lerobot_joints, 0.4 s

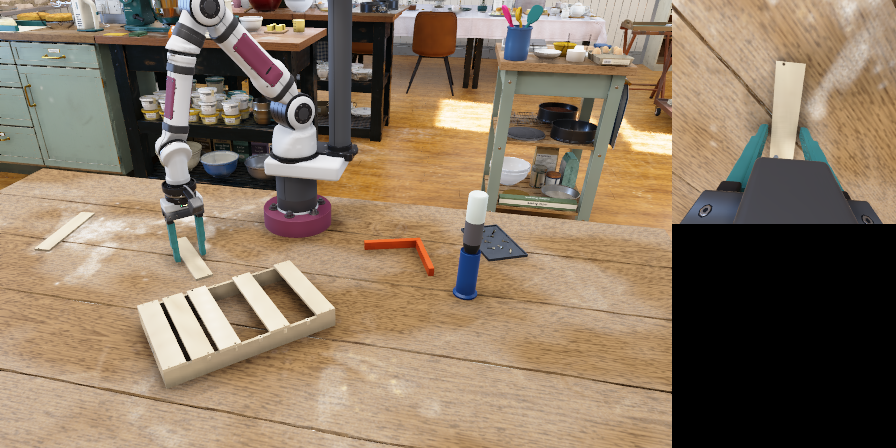R joints 39 34 132 -7 16 94, 224 -185 775, -1 -1 -100, -70 71 0, 46. Camera 1113 360 1376, -86 -20 -47, -23 97 0
{"j1.pos": 39.1, "j2.pos": 34.1, "j3.pos": 131.8, "j4.pos": -6.6, "j5.pos": 16.2, "j6.pos": 94.2, "grip.pos": 57}

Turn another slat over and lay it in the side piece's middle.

{"j1.pos": 38.7, "j2.pos": 34.1, "j3.pos": 131.8, "j4.pos": -4.2, "j5.pos": 16.1, "j6.pos": 92.3, "grip.pos": 57}
